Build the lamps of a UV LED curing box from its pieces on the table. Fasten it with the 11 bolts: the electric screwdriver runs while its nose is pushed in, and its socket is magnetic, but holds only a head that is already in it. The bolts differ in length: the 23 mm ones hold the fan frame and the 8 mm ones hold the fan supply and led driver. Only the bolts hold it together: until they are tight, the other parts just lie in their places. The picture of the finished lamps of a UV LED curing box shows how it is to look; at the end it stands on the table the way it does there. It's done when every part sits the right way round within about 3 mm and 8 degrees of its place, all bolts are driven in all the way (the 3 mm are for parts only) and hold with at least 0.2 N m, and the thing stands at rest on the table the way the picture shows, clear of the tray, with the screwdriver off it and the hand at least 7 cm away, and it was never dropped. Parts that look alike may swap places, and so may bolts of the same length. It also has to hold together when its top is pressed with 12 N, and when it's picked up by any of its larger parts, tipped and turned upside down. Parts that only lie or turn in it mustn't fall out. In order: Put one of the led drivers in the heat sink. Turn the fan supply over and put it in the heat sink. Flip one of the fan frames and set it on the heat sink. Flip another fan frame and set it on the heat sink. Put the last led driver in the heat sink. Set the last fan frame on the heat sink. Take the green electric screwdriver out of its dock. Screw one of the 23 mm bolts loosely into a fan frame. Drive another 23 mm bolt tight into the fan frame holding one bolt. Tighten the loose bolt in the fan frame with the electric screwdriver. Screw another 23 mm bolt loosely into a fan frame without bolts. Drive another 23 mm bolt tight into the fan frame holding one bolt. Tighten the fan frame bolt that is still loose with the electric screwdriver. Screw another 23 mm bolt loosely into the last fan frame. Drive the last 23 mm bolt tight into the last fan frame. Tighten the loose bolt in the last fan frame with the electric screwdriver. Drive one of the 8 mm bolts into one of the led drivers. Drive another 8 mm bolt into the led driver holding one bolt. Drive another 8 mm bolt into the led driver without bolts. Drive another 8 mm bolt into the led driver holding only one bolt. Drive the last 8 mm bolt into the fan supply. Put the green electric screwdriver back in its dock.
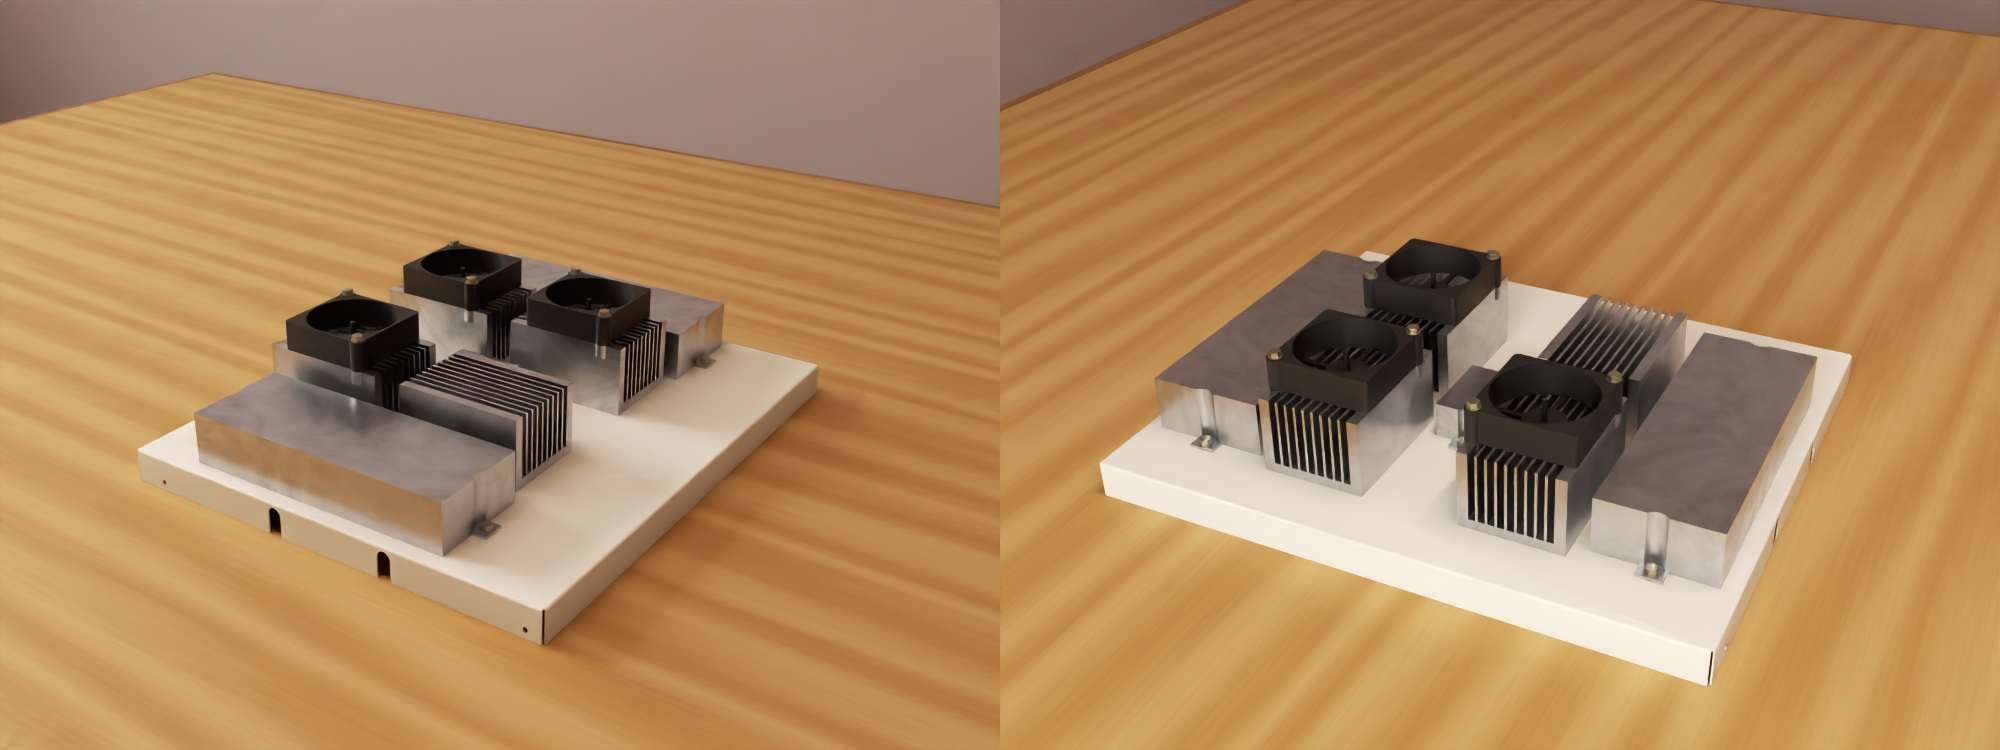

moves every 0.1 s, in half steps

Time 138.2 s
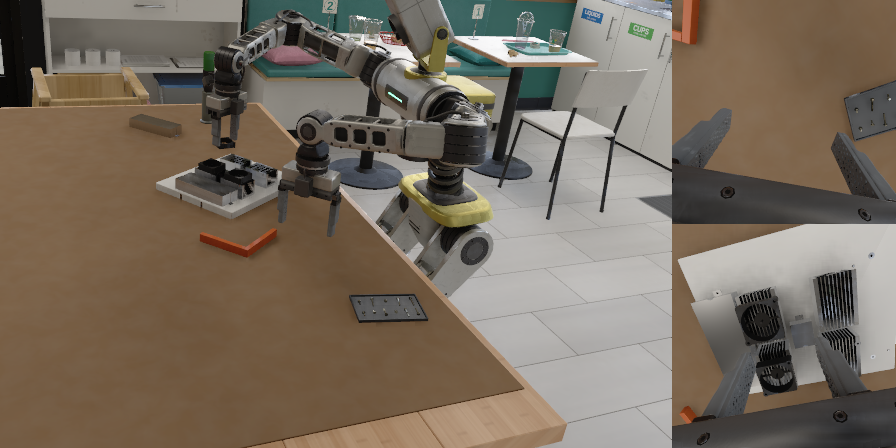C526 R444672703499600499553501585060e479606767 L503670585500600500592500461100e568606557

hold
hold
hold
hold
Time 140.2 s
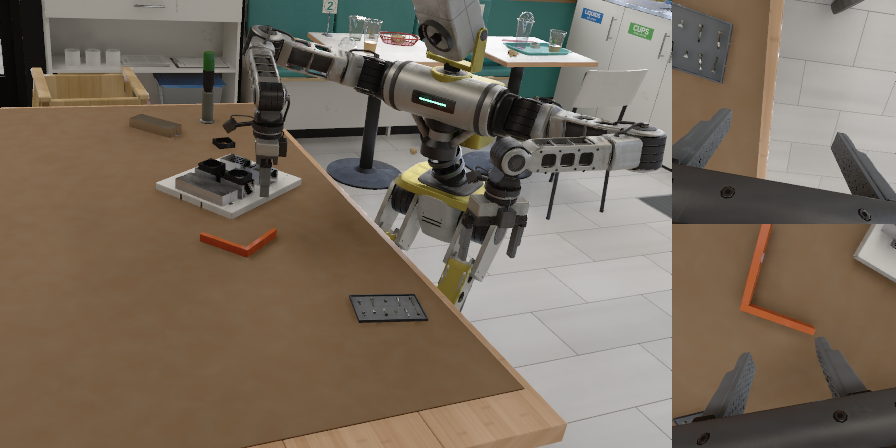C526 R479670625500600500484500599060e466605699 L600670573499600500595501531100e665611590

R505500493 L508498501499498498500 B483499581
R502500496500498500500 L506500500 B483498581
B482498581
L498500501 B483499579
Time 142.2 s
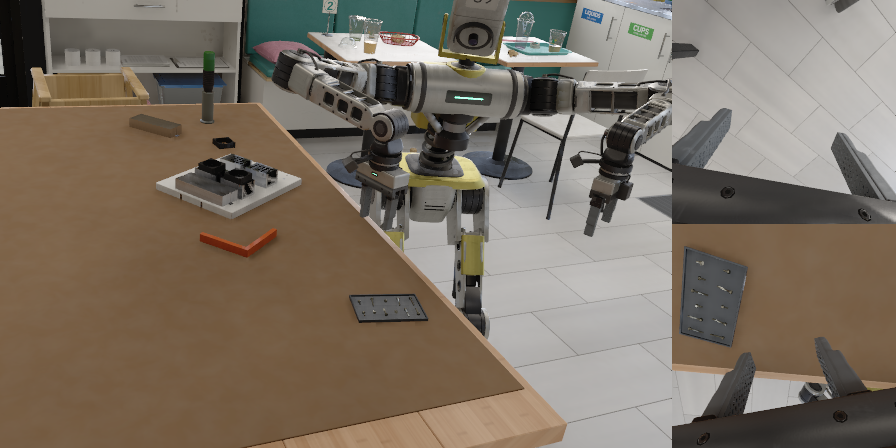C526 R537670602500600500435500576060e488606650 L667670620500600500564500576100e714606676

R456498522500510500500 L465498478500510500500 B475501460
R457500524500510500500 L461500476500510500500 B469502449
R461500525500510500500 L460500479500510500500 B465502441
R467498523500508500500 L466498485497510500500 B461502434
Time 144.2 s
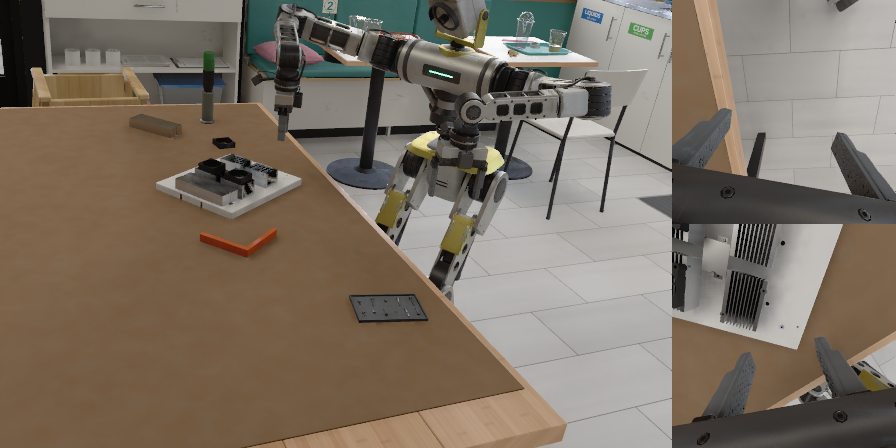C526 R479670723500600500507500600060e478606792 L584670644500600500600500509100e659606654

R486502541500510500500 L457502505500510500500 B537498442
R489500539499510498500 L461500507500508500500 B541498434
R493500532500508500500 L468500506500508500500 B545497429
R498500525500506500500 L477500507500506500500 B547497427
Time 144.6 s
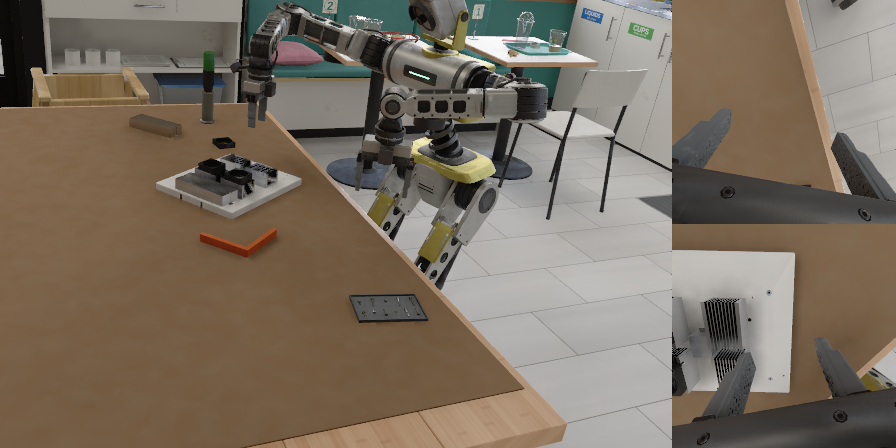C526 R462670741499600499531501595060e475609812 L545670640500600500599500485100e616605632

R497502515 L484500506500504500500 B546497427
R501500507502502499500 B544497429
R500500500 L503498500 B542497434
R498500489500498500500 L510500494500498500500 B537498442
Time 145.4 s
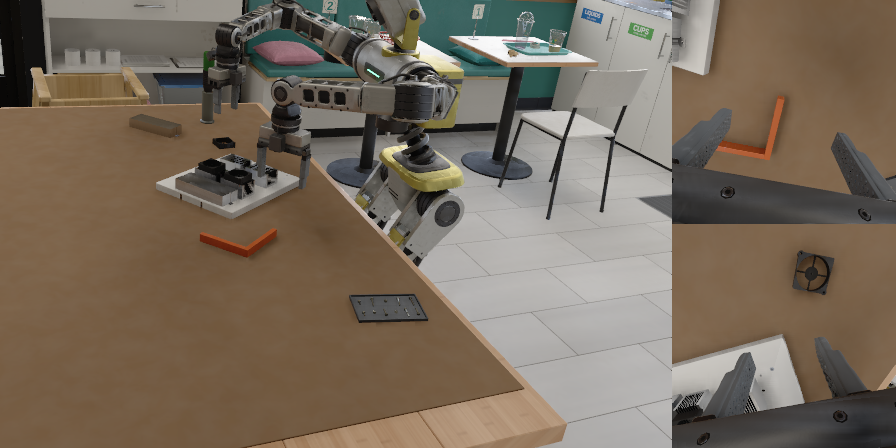C526 R436670763500600500558500582060e472607827 L486670642500600500590500456100e551605613

R494498453501490502500 L537500473501490502500
R494498460501490502500 L533500477500490500500
R495500473498494501500 L521500485
R497502487 L509500492
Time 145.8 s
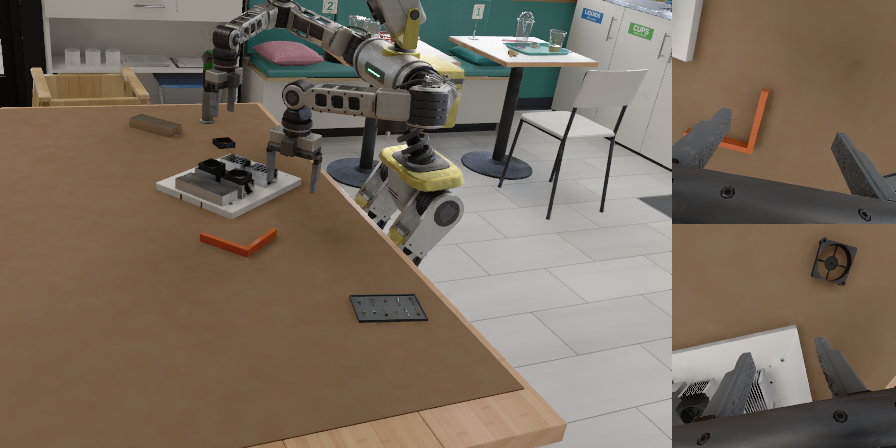C526 R435670756500600500553500585060e468606820 L493670637500600500592500461100e558607610

R499500496500498500500 L503500497500498500500
L502500499
hold
hold
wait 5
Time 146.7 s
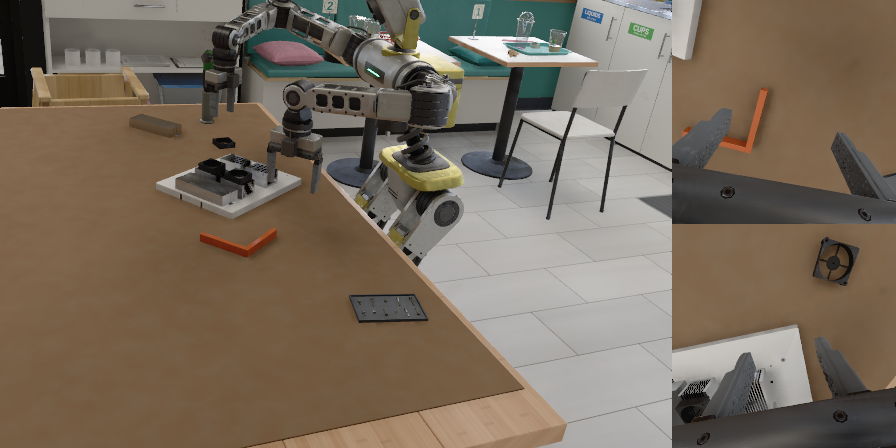C526 R435670755500600500552500585060e468605819 L493670637500600500593500462100e559607610

hold
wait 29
R491502508501500502500
R482504518503498503500
R466510534502496506500
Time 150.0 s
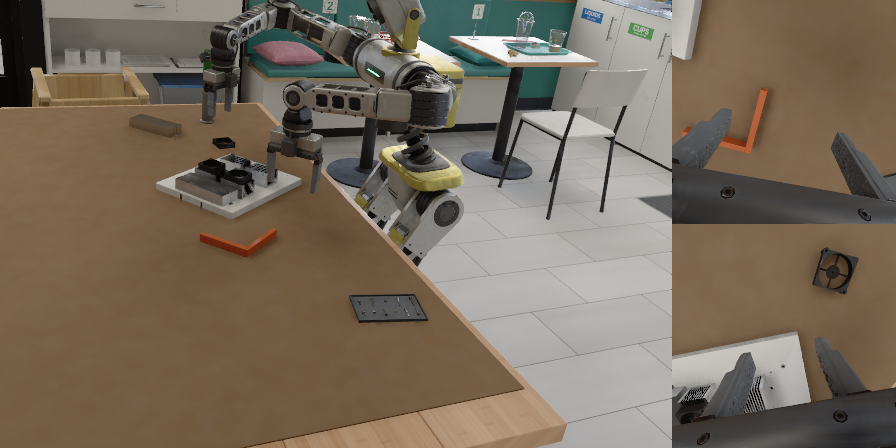C526 R432671758498600501551500586060e468606820 L493670637500600500593500462100e559607610

R451512550502496509509
R440514559505496509500
R436516563506494510519
R434516565505494512500
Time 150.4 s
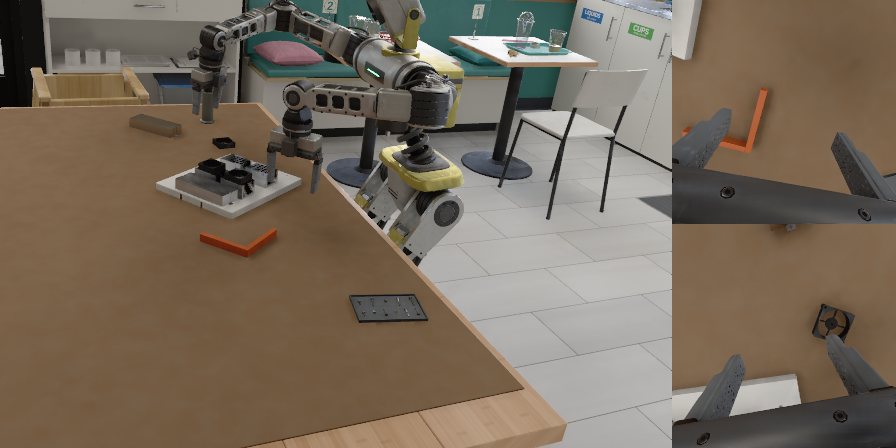C526 R419674771491599504548501588081e470609824 L493670637500600500593500462100e559607610

R436514566506494513511
R436514566508494512500e502504506
R436516566506496510508
R437514562506496510500
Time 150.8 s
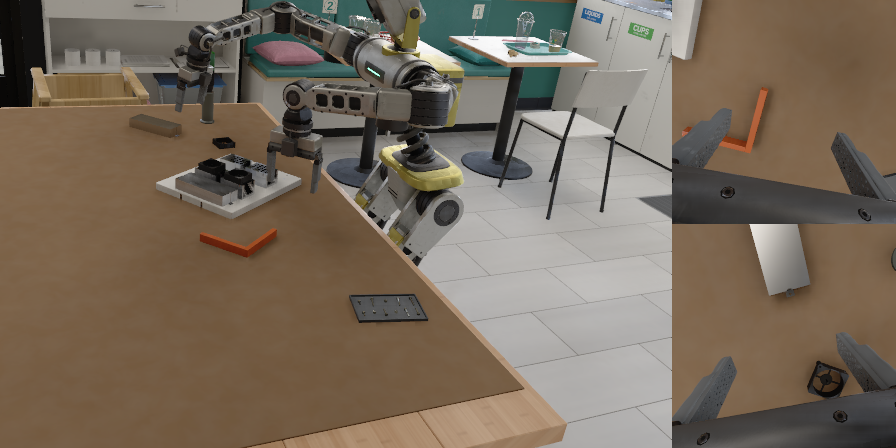C526 R405677786482598508544500590100e470610825 L493670637500600500593500462100e559606610

R440512557506494510500
R453508543505496509500
R469506529502498506500
R485504516501498504500
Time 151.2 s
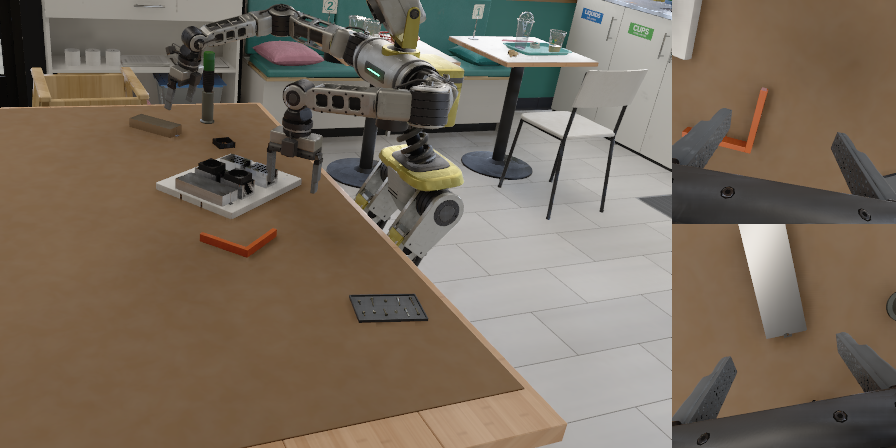C526 R396679795477597510541500591100e470613825 L493670637500600500593500462100e559607610

hold
hold
hold
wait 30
R496504501
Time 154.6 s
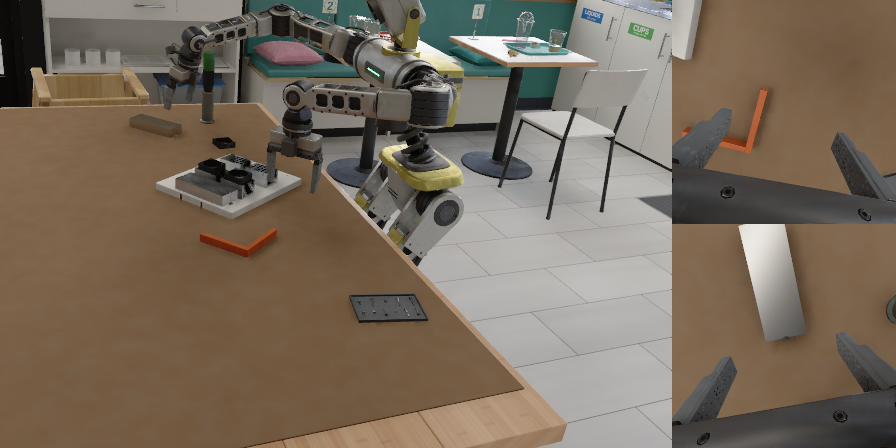C526 R396679795476597511541500591100e470613825 L493670637500600500593500462100e559607610

R487512506
R472524511500500500494
R456542519
R444554524502502499490
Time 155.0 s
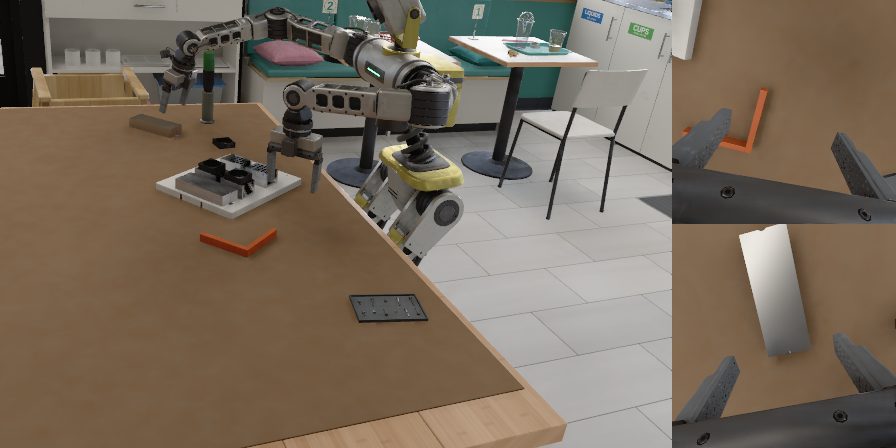C526 R389685798476597510541500591094e467616820 L493670637499600500593501462100e559607610

R447558524
R456554519500500500494
R472546514
R485536507
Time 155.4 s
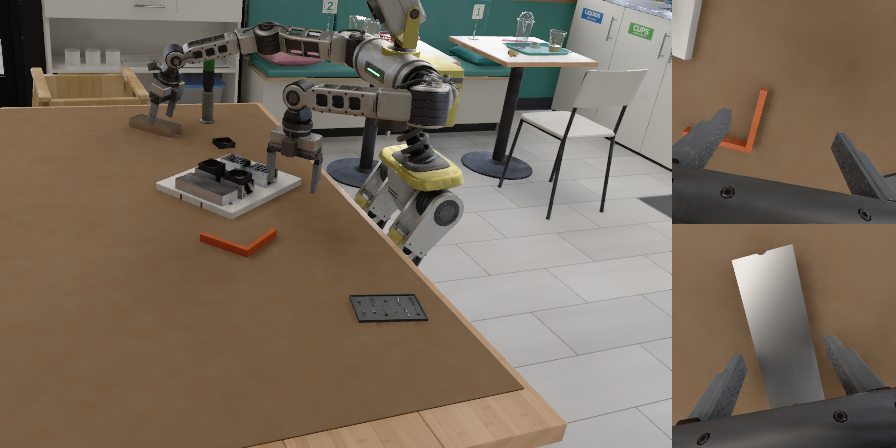C526 R380696802478597511542499591078e461625808 L493670637500600500593500462100e559607610

R491524505
R494516502
hold
R500502500500500500503
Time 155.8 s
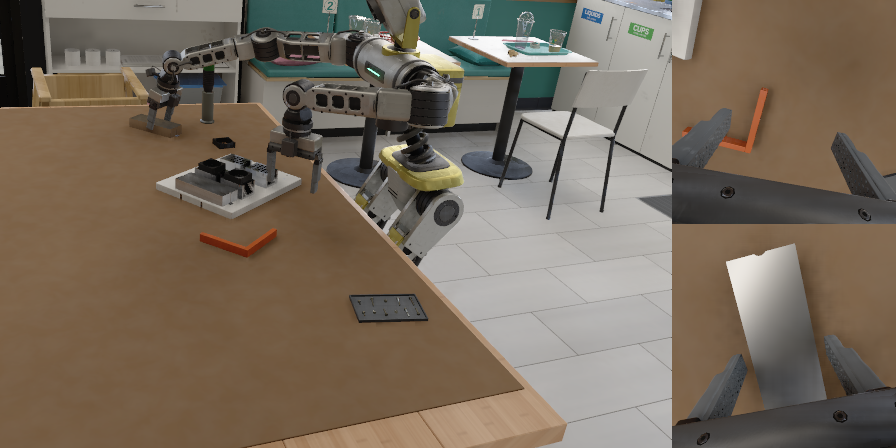C526 R379700802477597511542499591078e460628805 L493670637500600500593500462100e559607610

hold
R500500500500500500495
hold
hold
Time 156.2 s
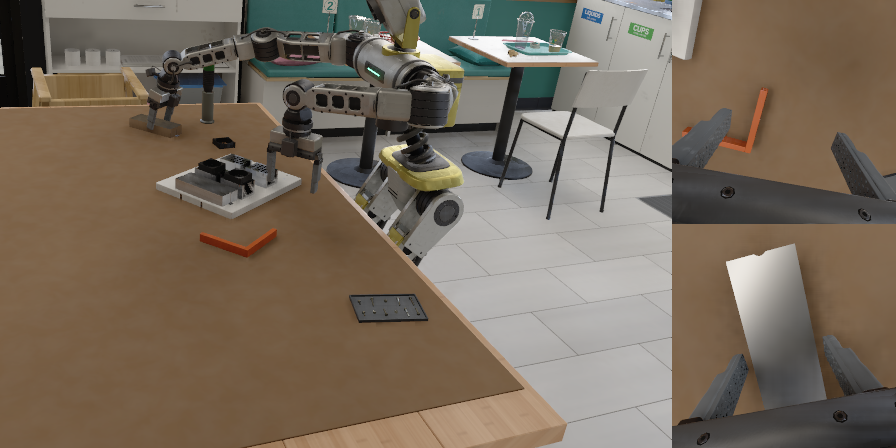C526 R379700802477597511542499591076e460628805 L493670637500600500593500462100e559607610

hold
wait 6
R500500500500500500460
R500500500500500500460
R500500500500500500460
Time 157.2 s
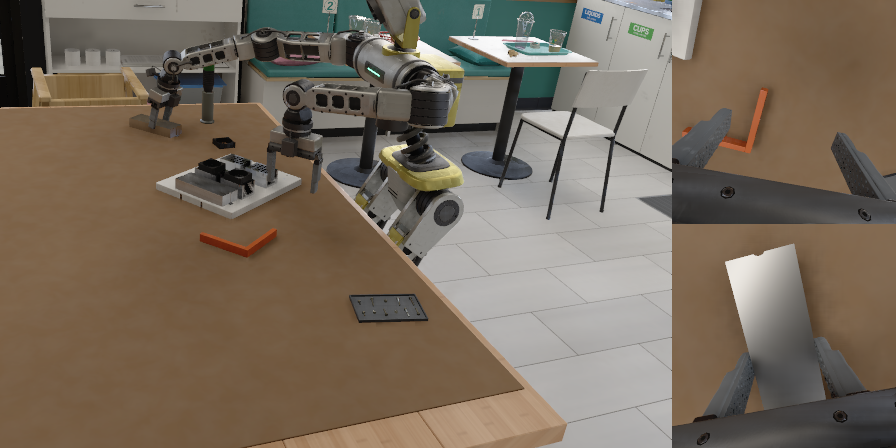C526 R379700803477597511542499591059e460628805 L493670637500600500593500462100e559607610

R500500500500500500490
R500498500500500500490
R500496500500500500490
R500492500
R503480497498502501500
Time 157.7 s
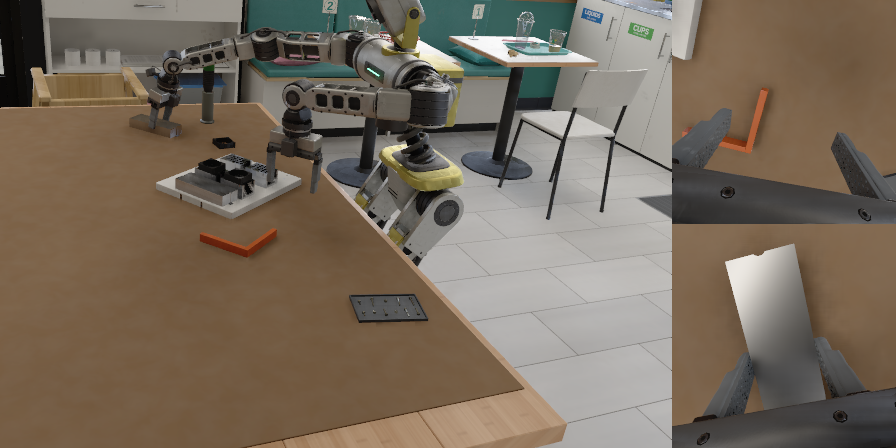C526 R379700803478597511542499591059e460628805 L492670637500600500593500462100e559607610

R506464495498506501500
R517450486496520501500
R532452473492534499500
R547462460487548498500
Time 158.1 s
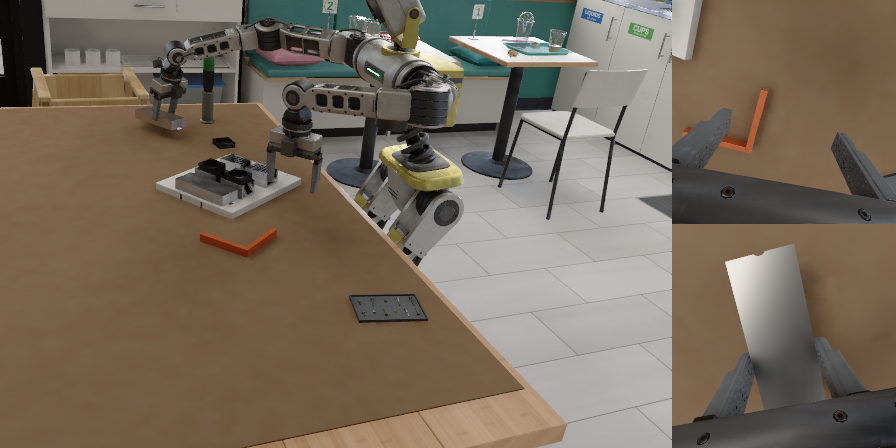C526 R384692798480597510559503581059e462621811 L493670637500600500593500462100e559607610

R557472453485560497500e515466532
R563476448482566497500
R566478448483566496500
R565480447486566496500
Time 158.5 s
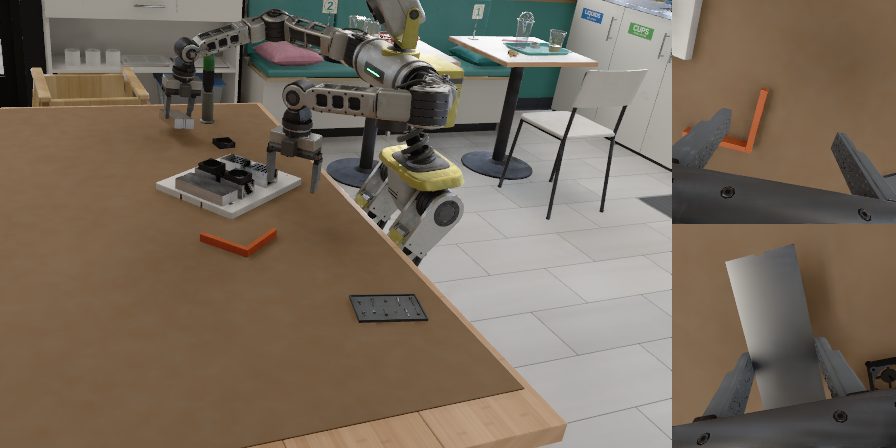C526 R398687787487599506591509542059e465616818 L493670637500600500593500462100e559607610

R563482448488568495500
R563482448488568492500e507482508
R562482446488568492500
R564484445491568492500
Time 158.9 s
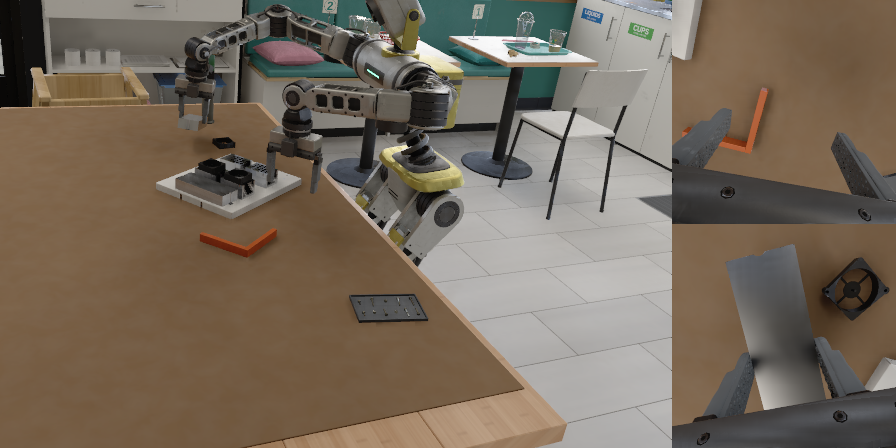C526 R412685776495600502599505490059e467612821 L492670637500600500593500462100e559607610

R562484446493568492500
R562486446495566491500
R565488447495566488500
R566490448495568488500e496488493
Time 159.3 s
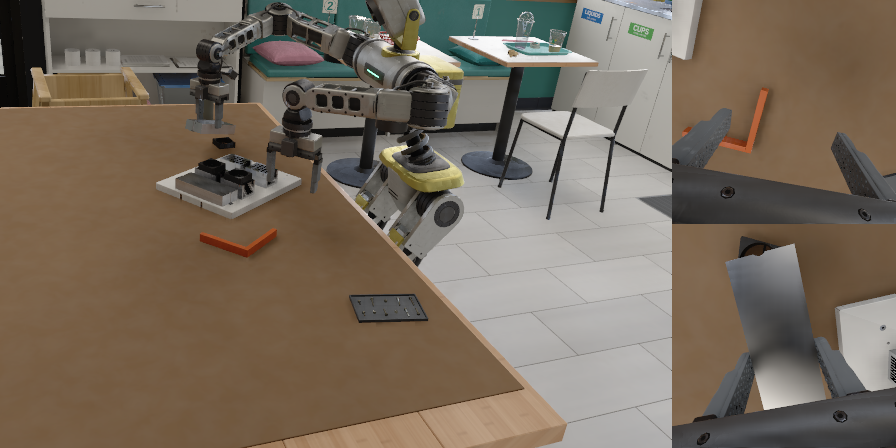C526 R426683764503600498581496442059e468611821 L493670637500600500593500462100e559607610

R563490448498568489500
R562492449500568487500
R562494449501568486500
R563494448502568487500
